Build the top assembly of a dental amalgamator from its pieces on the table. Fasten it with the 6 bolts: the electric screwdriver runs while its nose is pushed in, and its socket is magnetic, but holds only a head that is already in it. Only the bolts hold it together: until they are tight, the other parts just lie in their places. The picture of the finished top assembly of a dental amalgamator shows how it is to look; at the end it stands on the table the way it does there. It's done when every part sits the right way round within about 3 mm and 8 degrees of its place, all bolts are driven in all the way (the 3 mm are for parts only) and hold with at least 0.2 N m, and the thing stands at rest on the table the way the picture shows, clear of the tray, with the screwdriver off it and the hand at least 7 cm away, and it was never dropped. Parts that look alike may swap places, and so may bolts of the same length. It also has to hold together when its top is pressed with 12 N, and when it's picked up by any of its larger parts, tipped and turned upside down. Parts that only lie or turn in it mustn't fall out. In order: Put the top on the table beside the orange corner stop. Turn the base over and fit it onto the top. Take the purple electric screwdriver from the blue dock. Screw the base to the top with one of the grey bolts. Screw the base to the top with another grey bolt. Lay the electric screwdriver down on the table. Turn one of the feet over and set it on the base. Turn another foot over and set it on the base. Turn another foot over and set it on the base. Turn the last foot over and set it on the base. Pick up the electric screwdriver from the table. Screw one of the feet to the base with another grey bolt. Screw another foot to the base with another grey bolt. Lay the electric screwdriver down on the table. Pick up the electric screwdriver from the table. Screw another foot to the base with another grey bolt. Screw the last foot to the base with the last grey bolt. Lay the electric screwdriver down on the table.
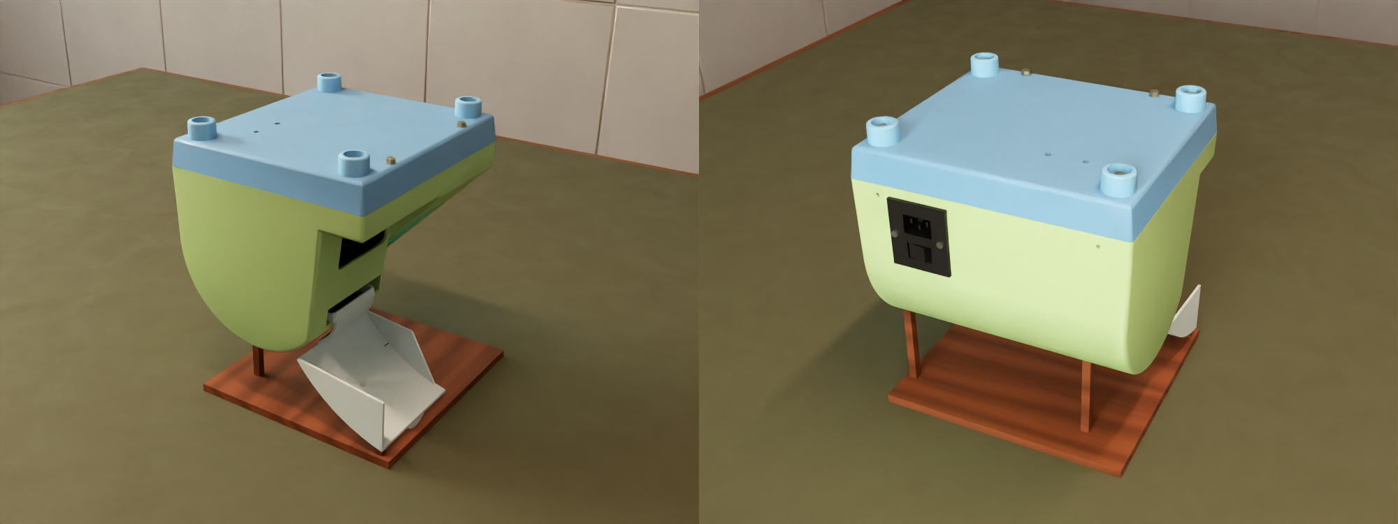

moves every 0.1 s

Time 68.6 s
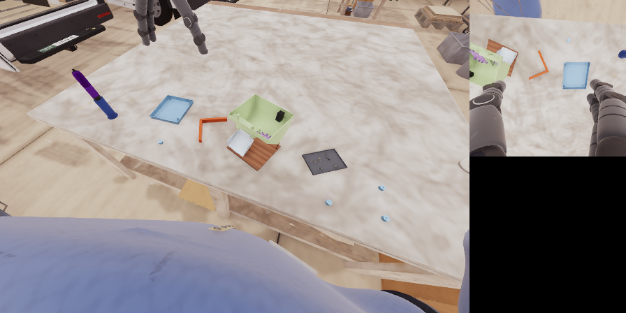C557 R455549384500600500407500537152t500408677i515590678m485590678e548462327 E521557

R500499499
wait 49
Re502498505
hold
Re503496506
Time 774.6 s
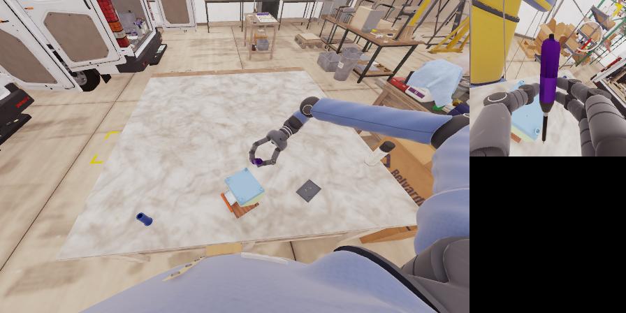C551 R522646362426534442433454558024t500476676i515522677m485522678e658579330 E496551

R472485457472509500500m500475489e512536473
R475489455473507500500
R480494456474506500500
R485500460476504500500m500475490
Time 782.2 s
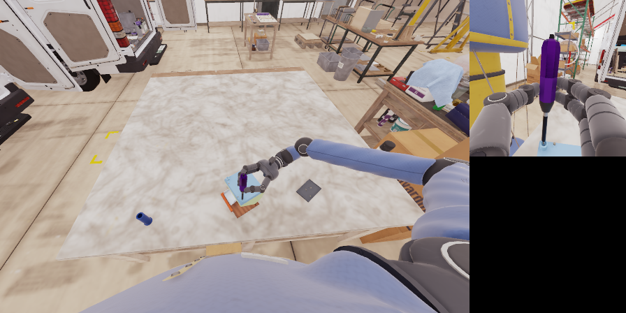C551 R508651334419500441441499581024t500476676i515523677m485522678e661605314 E496551

R499501499
R499500499
R499500499
R499501499
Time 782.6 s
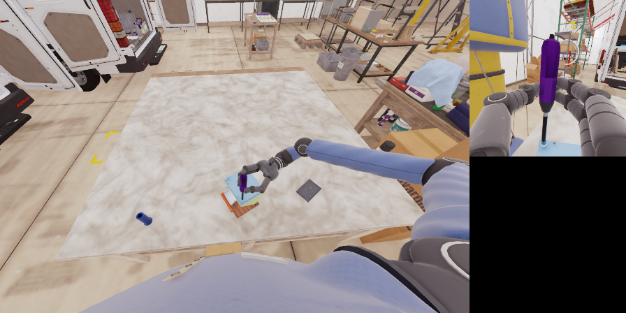C551 R508652334419500441441499581024t500476676i515523677m485522678e661605314 E496551

hold
R499498499
hold
hold
hold
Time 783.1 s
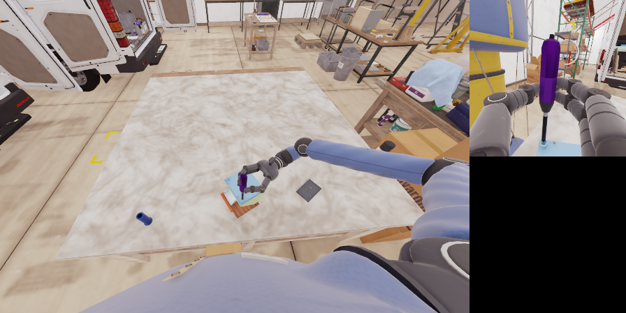C551 R508652334419500441441499581024t500476676i515523677m485522678e661605314 E496551

hold
hold
hold
R499499498
hold
hold
hold
hold
hold
Rt500530486
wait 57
R498498499
hold
R498497499
R499498499
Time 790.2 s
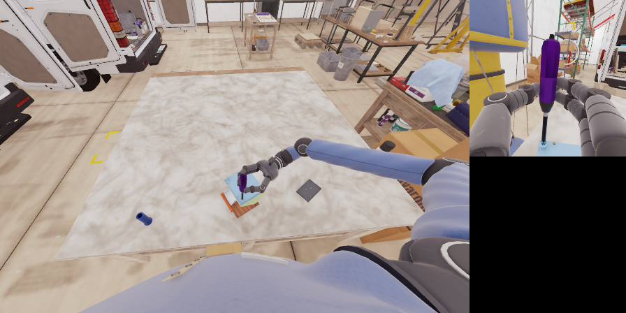C551 R508651334419500441441499581024t500476676i515523677m485522678e661605314 E496551

R499499499
R499500499
R499500499
R499500499
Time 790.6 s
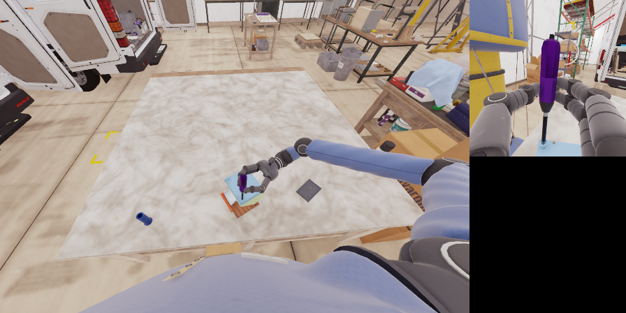C551 R508652334419500441441499581024t500476676i515523677m485522678e661605314 E496551

R499500499
R499501498
hold
R498500499
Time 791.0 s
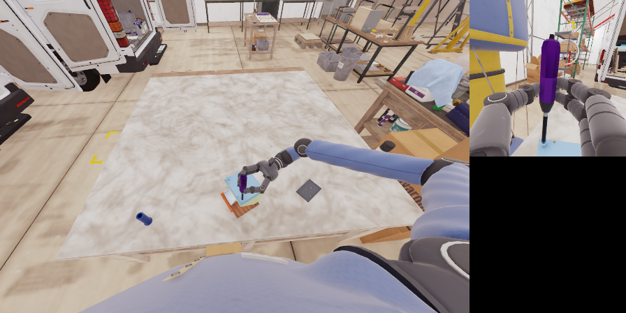C551 R508653334419500441441499581024t500476676i515523677m485522678e661605314 E496551

R498500499
R499500499
R499500499
R499500499
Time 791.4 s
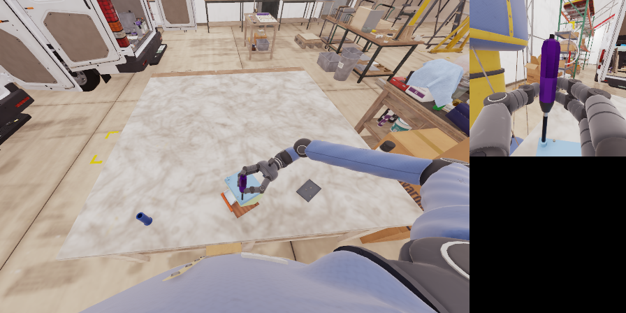C551 R508653334419500441441499581024t500476676i515523677m485522678e660606315 E496551

R499501499
hold
R499498499
hold
